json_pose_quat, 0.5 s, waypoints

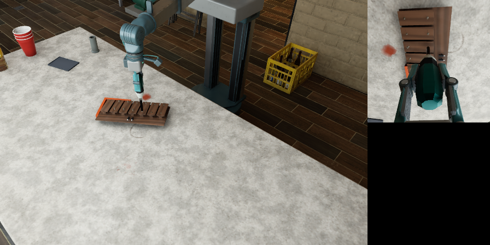R 849 258 182, 1 1 -100, 80 60 2, 33. Base. Camera 1465 1122 936, -52 -51 -68, -70 72 0
{"arm": {"position": [0.849, 0.258, 0.182], "rotation": [0.002, 0.447, 0.894, 0.008], "gripper": 0.033}, "base": [0.000, 0.000, 0.000]}

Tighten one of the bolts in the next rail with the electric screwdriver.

{"arm": {"position": [0.849, 0.258, 0.184], "gripper": 0.015}}
